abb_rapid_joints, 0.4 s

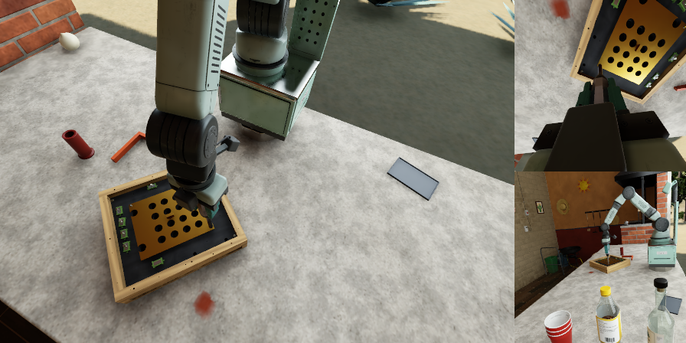R joints -12 37 0 109 0 34 13, 454 66 181, 1 0 -100, -3 -100 0, 29. Camera 604 231 644, -51 -19 -84, -44 89 6
MoveAbsJ [-12.0,36.9,-0.1,108.7,0.3,34.2,13.4], vmax, fine, tool0;
g_MoveTo 29.3;

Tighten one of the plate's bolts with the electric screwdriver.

MoveAbsJ [-12.0,37.2,-0.2,108.1,0.3,34.7,13.5], vmax, fine, tool0;
g_MoveTo 0.0;
